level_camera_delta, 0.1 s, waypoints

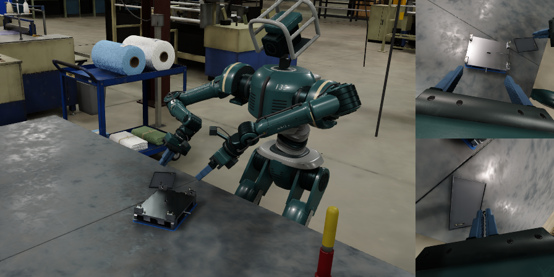R -160 727 1685, -56 82 -8, -74 -54 -40, 6. L 14 608 1350, -61 74 27, 40 0 92, 90. Base. Camera 816, 1 34 94, 100 -3 0

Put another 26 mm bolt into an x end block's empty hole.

R508494479480521507494 L499501500 B500500500
